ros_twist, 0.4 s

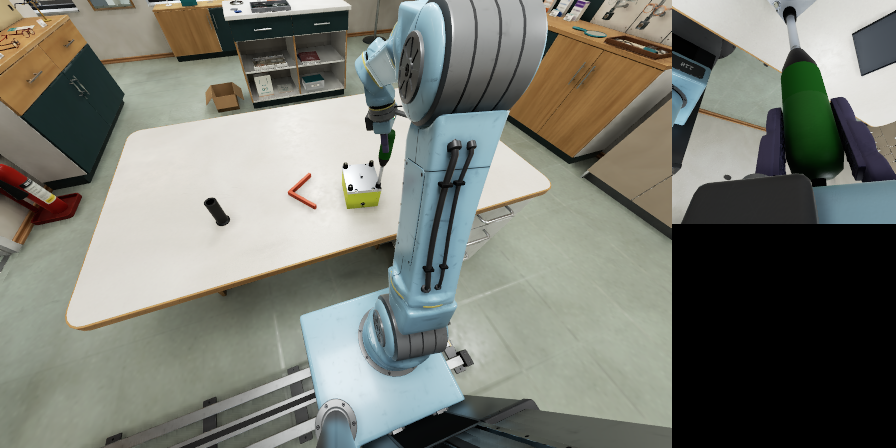R 478 -130 1024, -16 -22 -96, 80 -61 0, 36. Base. Camera 9 163 1408, 55 -17 -81, -30 -95 0

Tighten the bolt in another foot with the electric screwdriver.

twist: {linear: {x: 0.000, y: -0.002, z: 0.061}, angular: {x: 0.00, y: 0.00, z: 0.00}}
gripper: {position: 0.000}
cmd_vel: {linear: {x: 0.000, y: 0.000}, angular: {z: 0.000}}
